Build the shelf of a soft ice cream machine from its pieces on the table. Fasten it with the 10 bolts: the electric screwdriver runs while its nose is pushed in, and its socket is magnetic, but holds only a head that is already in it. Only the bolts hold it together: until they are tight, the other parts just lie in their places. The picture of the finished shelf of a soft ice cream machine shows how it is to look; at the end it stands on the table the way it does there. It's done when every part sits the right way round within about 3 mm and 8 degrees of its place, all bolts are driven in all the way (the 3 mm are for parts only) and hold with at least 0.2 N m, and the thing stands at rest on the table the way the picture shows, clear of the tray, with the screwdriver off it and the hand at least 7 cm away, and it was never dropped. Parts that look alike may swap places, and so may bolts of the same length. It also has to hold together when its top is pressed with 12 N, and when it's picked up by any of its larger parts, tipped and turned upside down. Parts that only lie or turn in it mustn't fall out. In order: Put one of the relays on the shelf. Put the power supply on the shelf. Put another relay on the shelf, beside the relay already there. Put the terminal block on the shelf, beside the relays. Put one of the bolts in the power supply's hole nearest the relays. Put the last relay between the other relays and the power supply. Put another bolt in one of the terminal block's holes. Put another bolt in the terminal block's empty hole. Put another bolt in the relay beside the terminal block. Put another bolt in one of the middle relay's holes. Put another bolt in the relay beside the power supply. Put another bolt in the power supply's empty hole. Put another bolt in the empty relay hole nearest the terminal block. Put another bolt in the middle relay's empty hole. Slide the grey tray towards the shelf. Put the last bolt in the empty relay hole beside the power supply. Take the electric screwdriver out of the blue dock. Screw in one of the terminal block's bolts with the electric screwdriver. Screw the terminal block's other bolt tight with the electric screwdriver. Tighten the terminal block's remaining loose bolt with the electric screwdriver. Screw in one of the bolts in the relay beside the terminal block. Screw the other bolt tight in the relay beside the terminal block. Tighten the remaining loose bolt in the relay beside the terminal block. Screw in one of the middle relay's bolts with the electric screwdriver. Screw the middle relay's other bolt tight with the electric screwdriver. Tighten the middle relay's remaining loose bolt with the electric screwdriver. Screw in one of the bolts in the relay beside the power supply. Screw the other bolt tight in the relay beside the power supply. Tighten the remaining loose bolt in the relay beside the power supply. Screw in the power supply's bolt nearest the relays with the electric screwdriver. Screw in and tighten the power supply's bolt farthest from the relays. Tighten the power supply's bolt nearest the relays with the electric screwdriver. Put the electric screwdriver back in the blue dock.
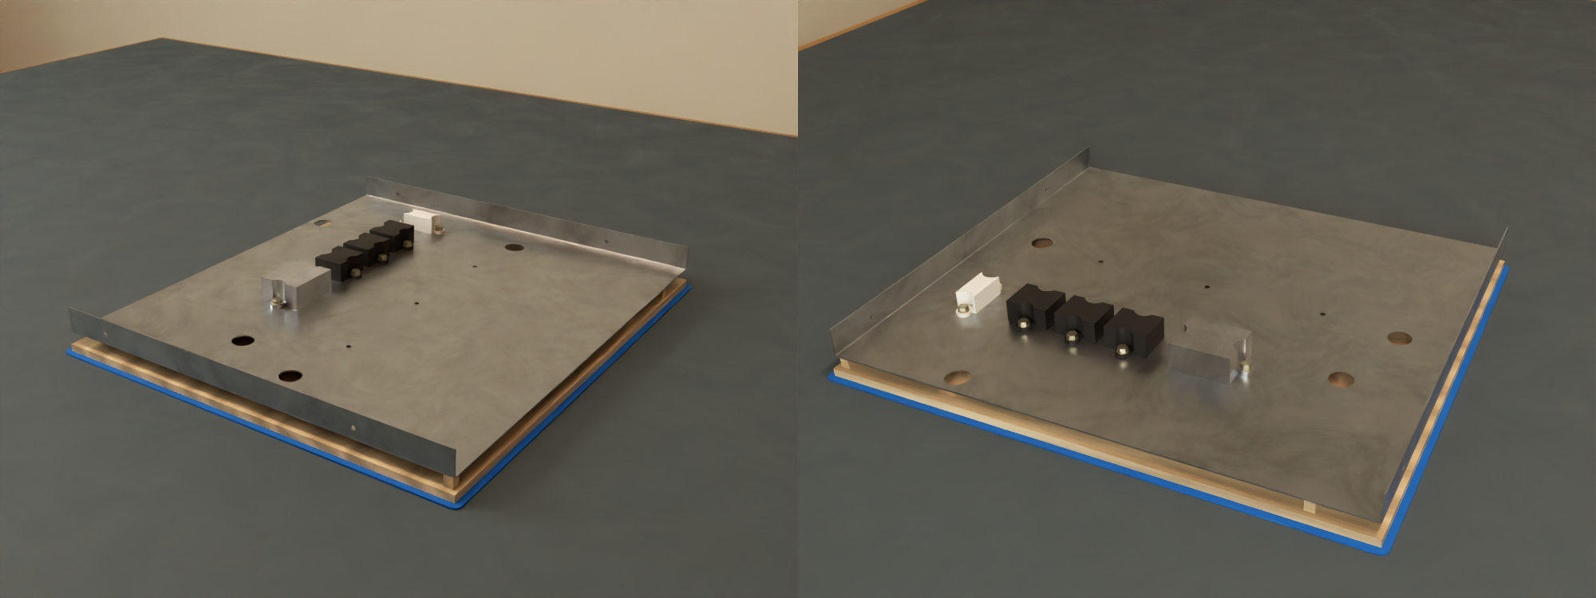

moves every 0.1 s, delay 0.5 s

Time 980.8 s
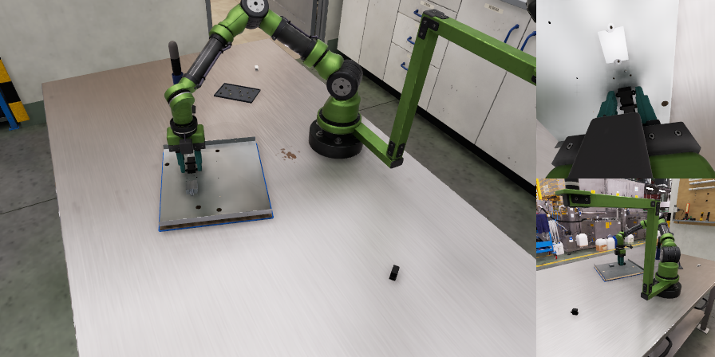C542 R452683464500600501401500485033e496593519

R509484540500523500500e527476519
R511486546500527500495e533470511
R510489549500529499500e535468502
R509491550500530499500e533471496
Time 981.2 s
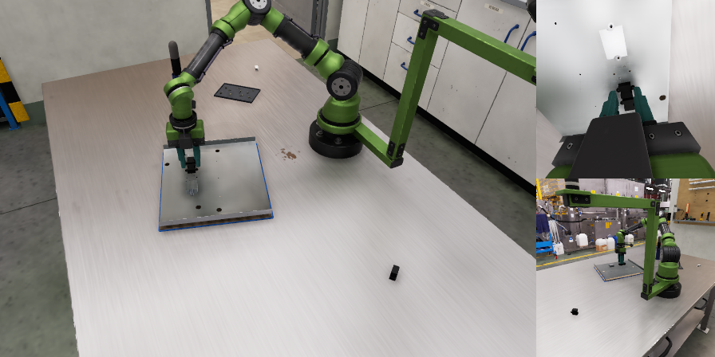C542 R452679465500600501401500488030e497591520

R508493551500530500500e529476493
R507494551500529500500e525481491
R505495551500528500500e518486490
R505496551501528500500e513490490
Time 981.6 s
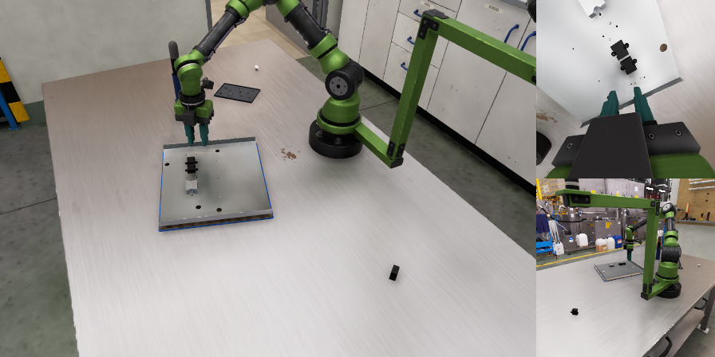C542 R456673481500600500402500519030e509580526

R506496551501528500500e510492491
R508497550500528500500e507494492
R511498550500528500500e505496494
R514499550501528500500e502498495
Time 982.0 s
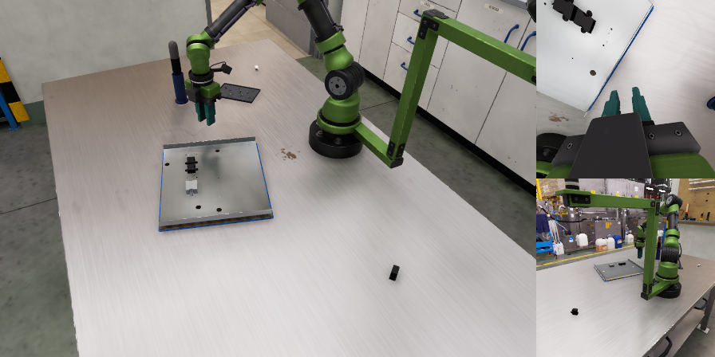C542 R460669503500600500420500560025e522569524

R516499549501528500500e501499496
R519500547500528500500e499500499
R521502547500528499500e497501501
R522503548500529499500
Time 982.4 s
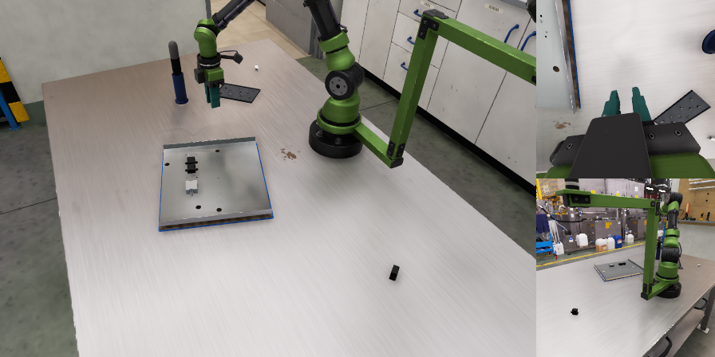C542 R464668528500600500457500590025e527566520

R521503548501529500500e494505507
R519503549501530500500
R516505548500529500500e486511511
R515505549500529500500e482514513
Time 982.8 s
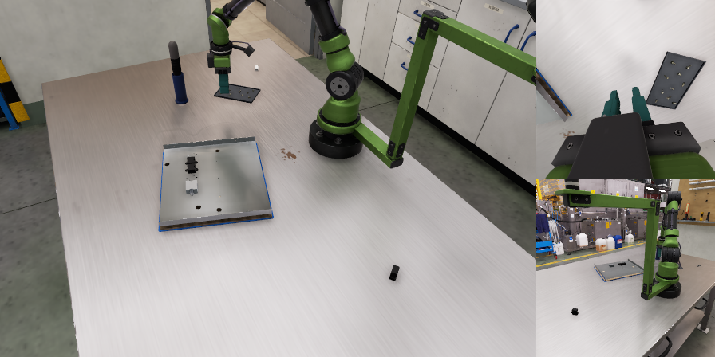C542 R470667546500600500493500600025e528565518

R513505549501529500500e480517514
R514506550501529500500e478521516
R513507549500529500500e478525519
R513508549500529500500e477530521
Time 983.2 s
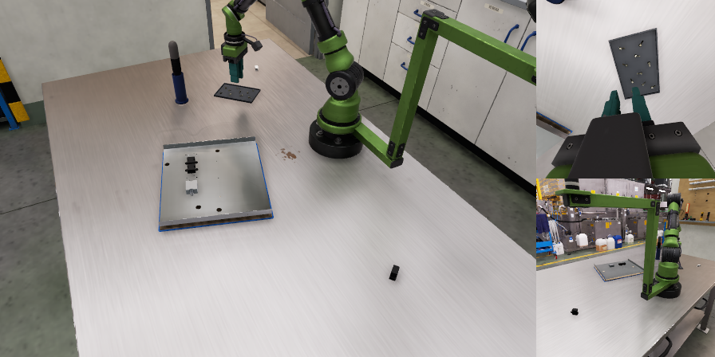C542 R480669567500600500536500593025e525567522

R513510549501528500500e476536522
R512512548501527500500e478541524
R512514546501527500500e482544526
R511514540501524500500e488543525
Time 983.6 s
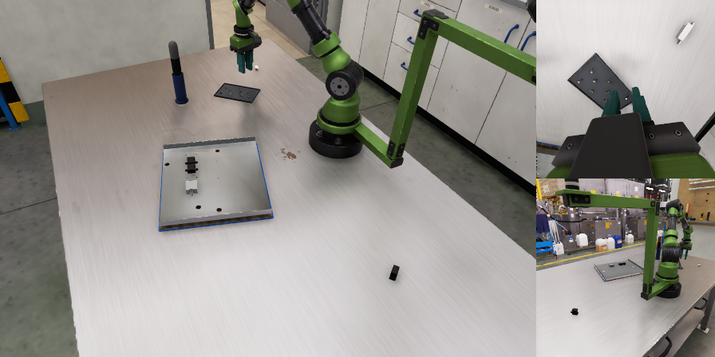C542 R486671588500600500573500568025e517575528

R508511529501517501500e493534519
R505507518500510501500
R502503508500505500500e499511505
hold
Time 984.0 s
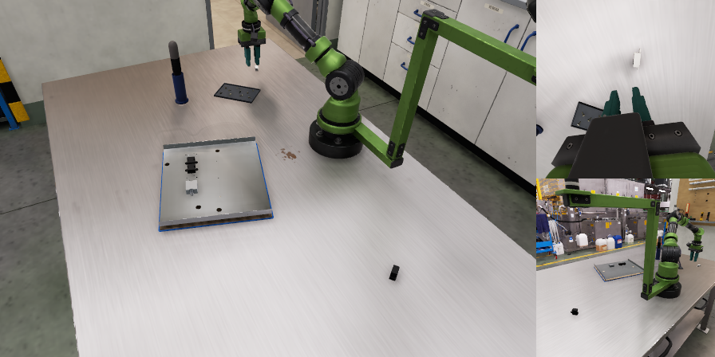C542 R493676612501600500596499527025e507590539

hold
hold
R500500500
hold
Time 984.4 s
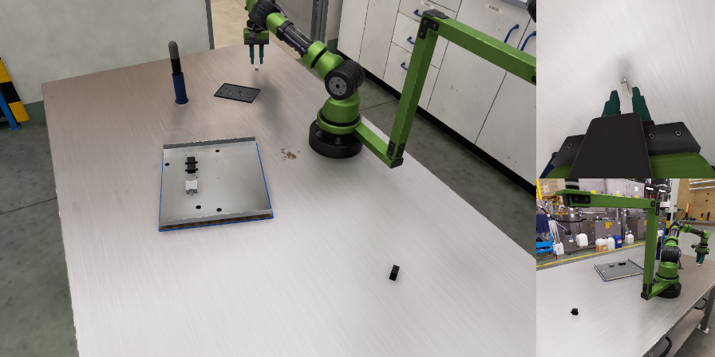C542 R496680623501600500600499504025e504605547

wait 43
R500502500500499500500
R499506500500497501500
R498510499500496501500e496509500
R499512499
R499512500500499500500
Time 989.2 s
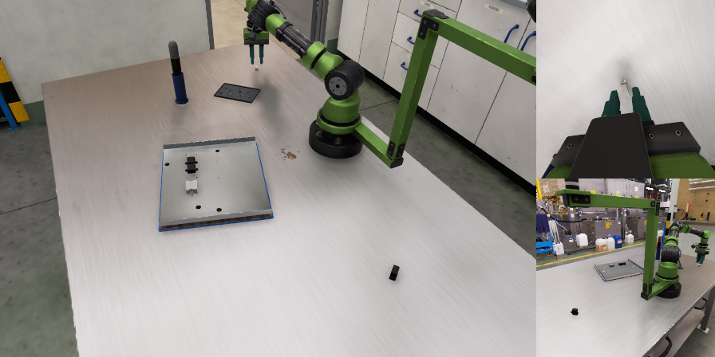C542 R496680623501600500600499504025e503606548

R500509500
R500506500
hold
hold
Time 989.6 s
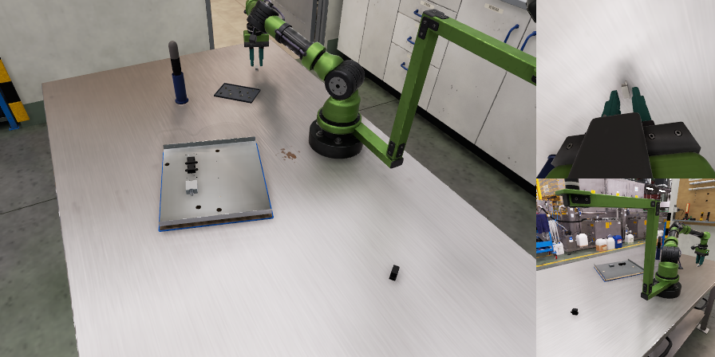C542 R496682623500600500600500508025e503607548

R500500500500500500493
hold
hold
hold
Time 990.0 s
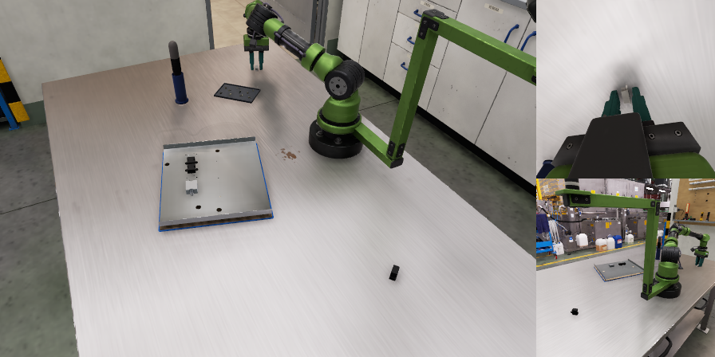C542 R496686623500600500600500508025e502610548

R500500500500500500493
hold
R500500500500500500496
hold
R500500500500500500496
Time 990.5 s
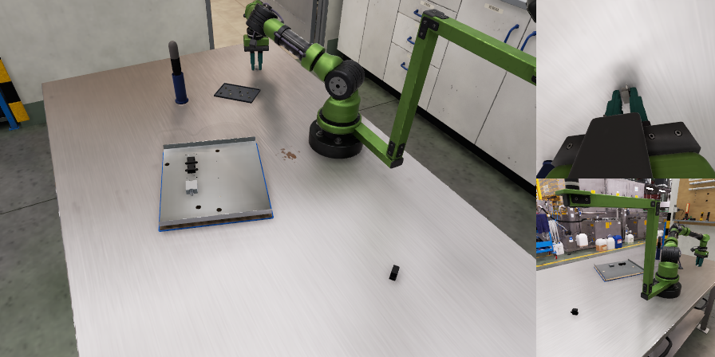C542 R495687623500600500600500508018e502610548

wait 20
R500496499500499500500
R499491497500498500500
R495487488500492500500e495490488
R491485475500484500500
R487484465500478500500
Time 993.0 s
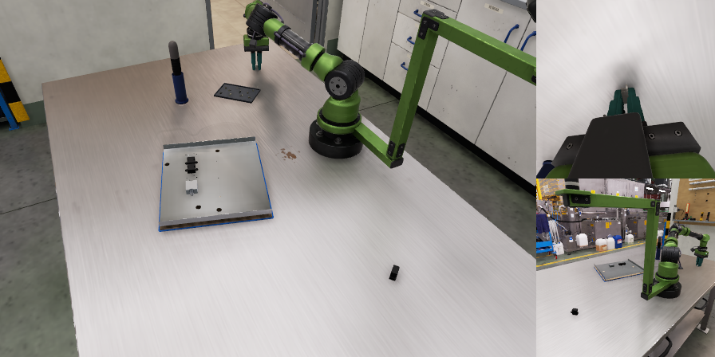C542 R496687623500600500600500508011e502610548

R485485460499475499500
R484488457499473499500
R484492456500471500500
R483496455500471500500
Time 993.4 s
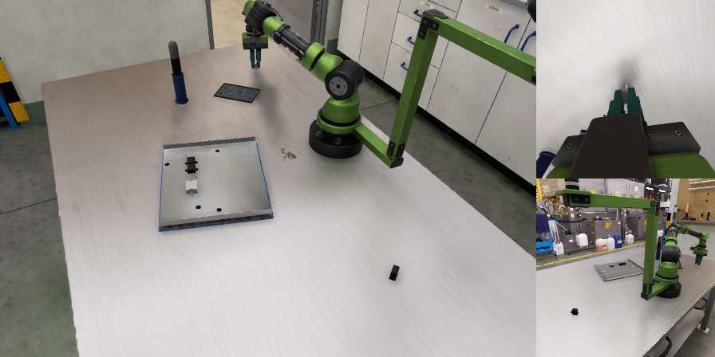C542 R494682619500600500599500517011e501607545

R483498455499472500500e502482467
R483501455499472499500
R484503456500471499500
R484506456500471500500
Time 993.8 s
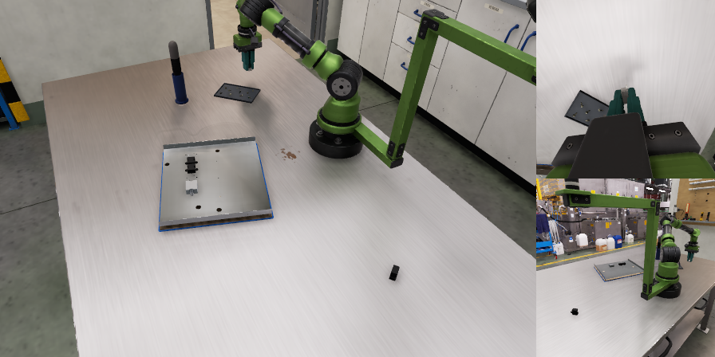C542 R487677602500600500585500553011e499595531

R484509456500472500500
R484512457500473500500
R484514458499474500500
R487514464499478500500
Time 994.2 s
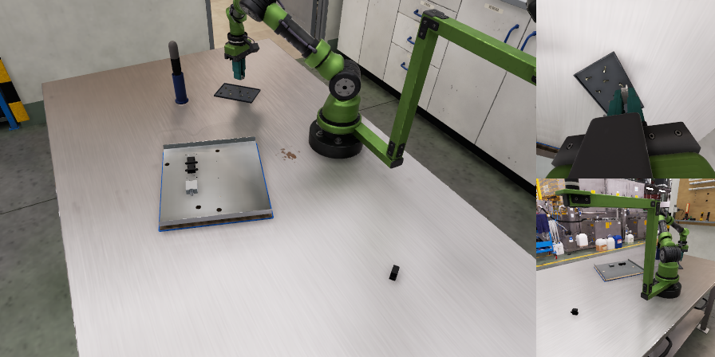C542 R481676585500600500559500581011e500587517

R490512472500482500500
R493510482500488500500
R497508492
R499505498500499500500
